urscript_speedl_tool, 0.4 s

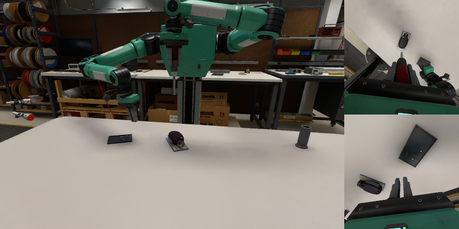R -182 308 822, 22 97 4, -76 15 63, 10. L 8 48 810, 0 100 0, -88 0 -47, 30. Base. Camera 1170, 0 33 95, 100 0 0

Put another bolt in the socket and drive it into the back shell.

speedl(in_tool([0.039, 0.078, 0.031, -0.15, 0.34, 1.10]), a=5) # right
rq_move(232) # right
speedl(in_tool([0.000, 0.000, 0.000, 0.00, 0.00, 0.00]), a=5) # left
rq_move(255) # left
set_base([0.000, 0.000, 0.000])
